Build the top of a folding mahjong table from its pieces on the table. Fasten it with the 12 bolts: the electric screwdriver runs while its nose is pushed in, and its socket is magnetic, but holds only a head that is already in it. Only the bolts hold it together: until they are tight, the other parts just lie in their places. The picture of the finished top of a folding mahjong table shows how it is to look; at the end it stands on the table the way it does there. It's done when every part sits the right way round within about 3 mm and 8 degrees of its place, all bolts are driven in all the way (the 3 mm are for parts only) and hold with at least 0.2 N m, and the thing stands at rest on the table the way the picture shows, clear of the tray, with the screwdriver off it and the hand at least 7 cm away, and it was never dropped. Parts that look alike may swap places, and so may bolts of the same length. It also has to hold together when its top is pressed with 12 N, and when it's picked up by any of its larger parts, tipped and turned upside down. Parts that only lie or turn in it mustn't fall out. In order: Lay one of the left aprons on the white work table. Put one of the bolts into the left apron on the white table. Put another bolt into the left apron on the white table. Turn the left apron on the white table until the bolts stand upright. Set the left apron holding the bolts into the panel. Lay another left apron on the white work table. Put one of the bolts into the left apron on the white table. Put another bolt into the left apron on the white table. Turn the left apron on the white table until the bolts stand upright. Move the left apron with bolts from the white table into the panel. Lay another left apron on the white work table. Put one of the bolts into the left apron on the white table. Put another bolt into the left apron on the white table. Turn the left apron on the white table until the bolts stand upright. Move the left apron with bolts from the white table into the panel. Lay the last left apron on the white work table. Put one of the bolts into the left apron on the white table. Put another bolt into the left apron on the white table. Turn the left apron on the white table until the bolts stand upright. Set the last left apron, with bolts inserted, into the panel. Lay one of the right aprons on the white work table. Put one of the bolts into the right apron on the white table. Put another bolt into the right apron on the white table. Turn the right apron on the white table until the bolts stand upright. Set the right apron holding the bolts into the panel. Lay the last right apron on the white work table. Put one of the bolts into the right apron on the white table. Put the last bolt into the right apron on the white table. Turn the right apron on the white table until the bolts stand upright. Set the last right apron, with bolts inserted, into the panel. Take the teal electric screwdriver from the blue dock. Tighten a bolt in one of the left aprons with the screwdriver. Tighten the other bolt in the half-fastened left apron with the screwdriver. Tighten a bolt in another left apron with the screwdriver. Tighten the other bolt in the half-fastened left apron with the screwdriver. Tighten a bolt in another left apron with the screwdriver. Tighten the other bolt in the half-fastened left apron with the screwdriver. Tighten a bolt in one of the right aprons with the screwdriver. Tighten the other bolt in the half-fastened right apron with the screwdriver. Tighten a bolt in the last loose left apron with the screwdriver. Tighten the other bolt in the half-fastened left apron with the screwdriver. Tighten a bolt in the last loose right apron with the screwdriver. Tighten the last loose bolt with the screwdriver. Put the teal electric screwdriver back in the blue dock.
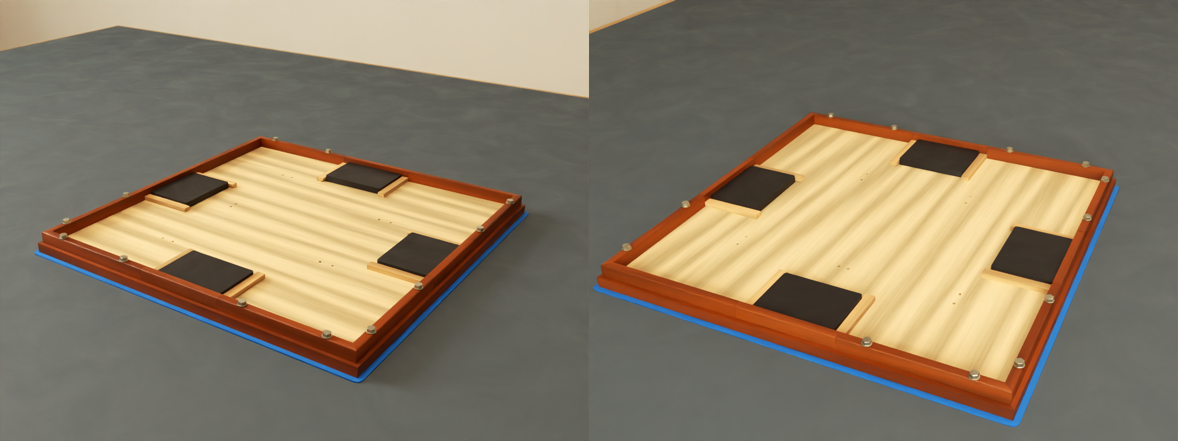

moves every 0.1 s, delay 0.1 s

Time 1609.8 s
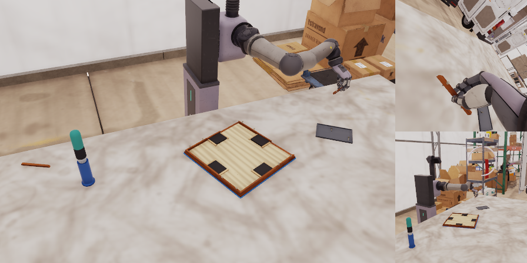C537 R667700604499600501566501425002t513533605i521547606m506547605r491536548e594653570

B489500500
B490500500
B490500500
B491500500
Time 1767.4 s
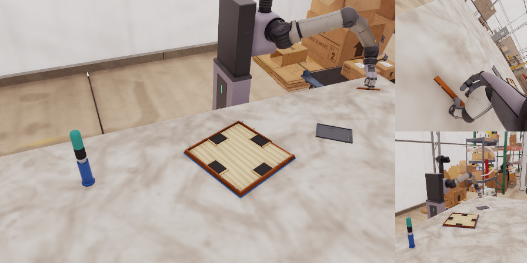C537 R718720640500600501488501401011t515523590i514556592m505536562r491534555e666629639

Re497491539
Re497494539
Re496497539
Re496501539
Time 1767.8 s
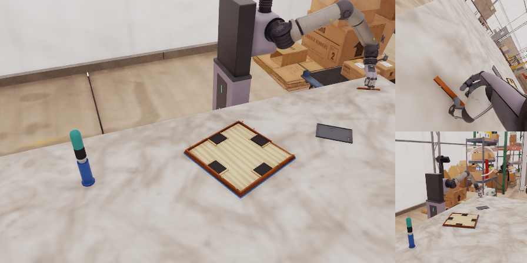C537 R718720640501600501488501401011t515523590i514556592m505536562r491534555e665625652

Re495504538
Re495507536
Re495509534
Re494512533
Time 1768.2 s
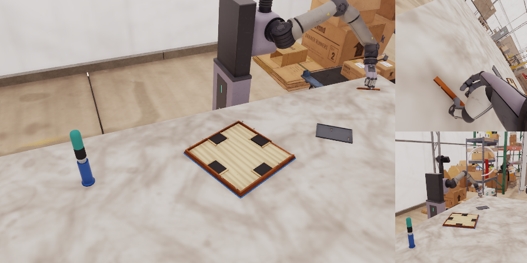C537 R718720640501600501488501401011t515523590i514556592m505536562r491534555e663626668

Re494514532
R496496498500501500500t500503500i500498500e493511527
R487488489500505499500t500503499i501497499
R475480479499509499500t500505498i501495498m500500498r500500498
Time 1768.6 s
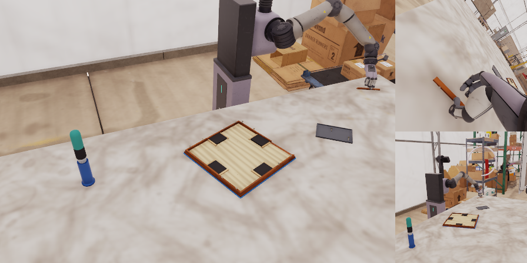C537 R718719639501600501487501401009t515524590i514555592m505536562r491534555e661630676

R465476469499513498500t500506498i501494498m500500497
R459476463499515497500r500500497
R456477461499516497500t500504499i500497499m500500497
R455477460499516497500i500498499m500500497r500500498
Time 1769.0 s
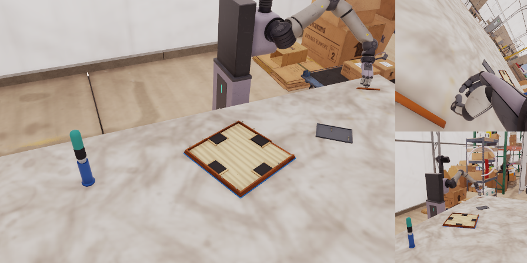C537 R707712628504600500473501404000t515530588i516549589m505536559r491534552e657623677

R454478461499516497500t500496502i500503502m500500499r501500500
R454479460498516498500m500500505r500500504
R454479460498516498500i499503502r500500504
R455479461498516498500
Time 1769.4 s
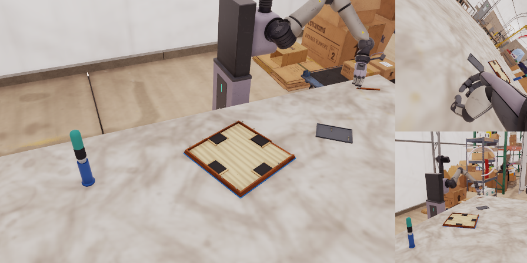C537 R690703612508600497453501412004t515527590i515551591m505536561r491534555e652613673

R455479462498517498500
R455479462498517498500
R456479462497516498500
R456479461497516498500
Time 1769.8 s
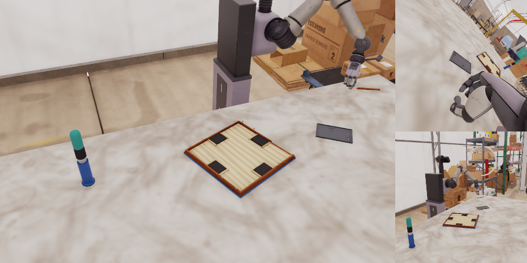C537 R675696598510599493436501423005t515527590i515552591m505536562r491534555e649607668

R455479461497516498500e494486480
R455478461497516498500
R455479462497516498500
R455479462497516498500
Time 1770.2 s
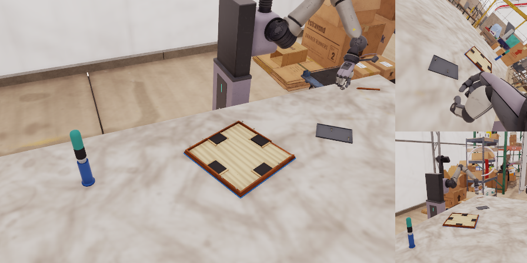C537 R662690586511599489424501435005t515527590i515552591m505536562r491534555e648603663

R455478462497516498500
R455478461497517499500
R455478460497517499500
R456479461497516499500e496495468
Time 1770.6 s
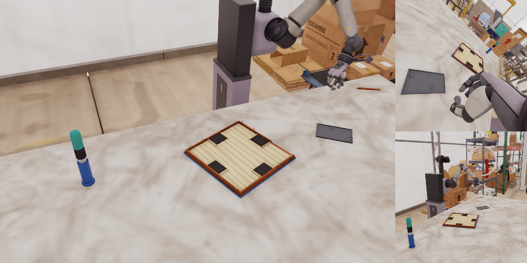C537 R645682570510598484412501453005t515527590i515552591m505536562r491534555e646600652

R457480462496516499500
R459481465496515499500
R464483469497513500500
R471485475498511500500
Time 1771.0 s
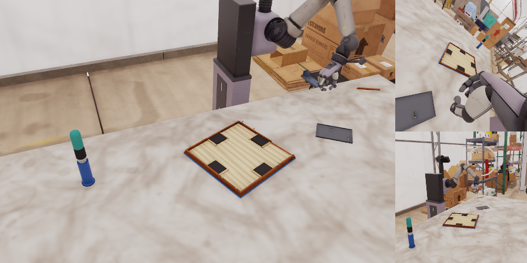C537 R631675557508597479405502470005t515527590i515552591m505536562r491534555e645599641

R479489482498508500500
R487492489
hold
R497498499
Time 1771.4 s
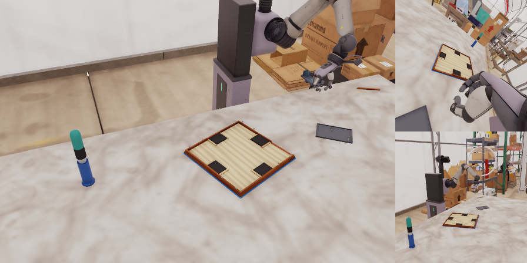C537 R625672551507597477403501476005t515527590i515552591m505536562r491534555e644599637

hold
hold
R500499501
hold
B509500500
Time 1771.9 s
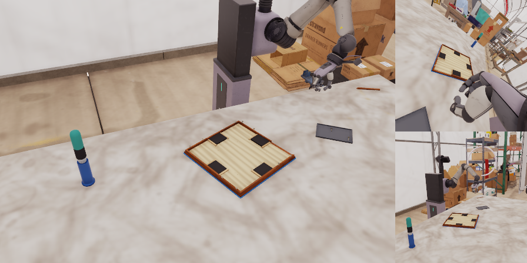C537 R625672551507597476403501476005t515527590i515552591m505536562r491534555e644599637

B524501499
B539501499
B547501499
B546501499
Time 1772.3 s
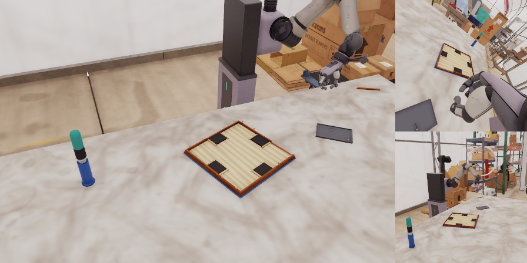C537 R638672557507597476403501477005t515527590i515552591m505536562r491534555e657599642

B536501499
B520501499
hold
hold
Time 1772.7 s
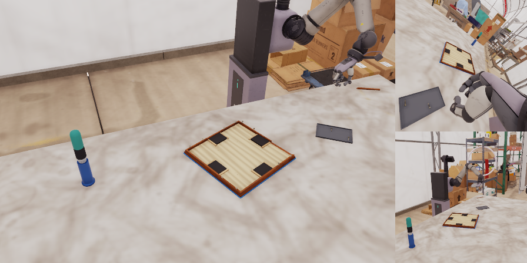C537 R648672561506597476403501477005t515527590i515552591m505536562r491534555e666599646

hold
hold
hold
hold
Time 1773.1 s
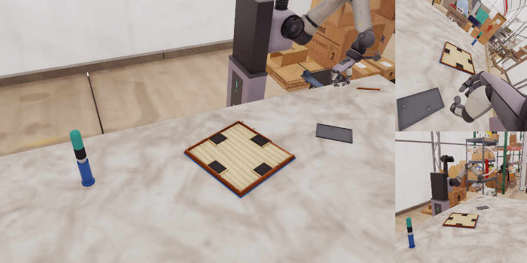C537 R646672560507597476403501477005t515527590i515552591m505536562r491534555e666599646

hold
hold
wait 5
R500500501
R500506501
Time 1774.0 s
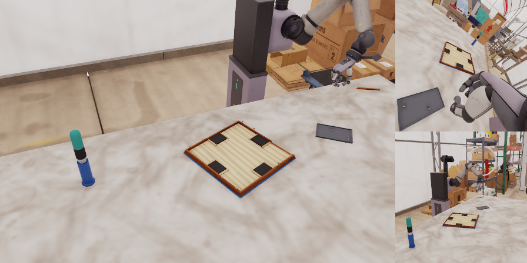C537 R646672560507597476403501477005t515527590i515552591m505536562r491534555e666599646

R500516501
R500532501
R501546501
R502556501
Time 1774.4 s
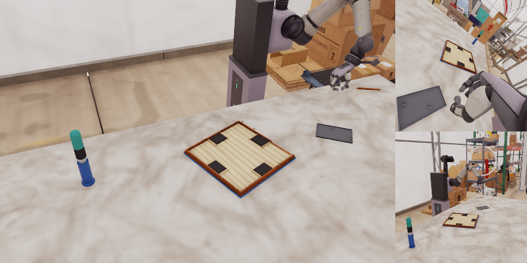C537 R647682560507597476403501477005t515527590i515552591m505536562r491534555e669603643

R502560501
R501560501
R500558501e515531474
R500551500
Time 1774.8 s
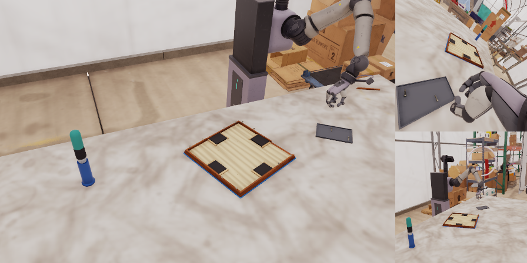C537 R647700560506597476403501477005t515527590i515552591m505536562r491534555e675610637

R500543500
R500531501
R500520501
R500510501
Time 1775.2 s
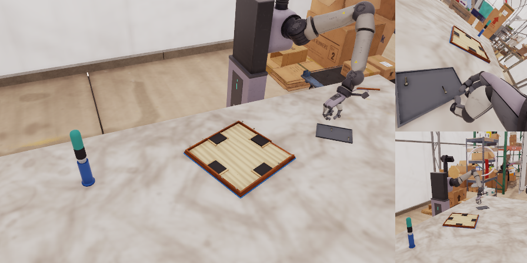C537 R647715560506597476403501477005t515527590i515552591m505536562r491534555e679621630

hold
hold
hold
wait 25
R500501497500501500500
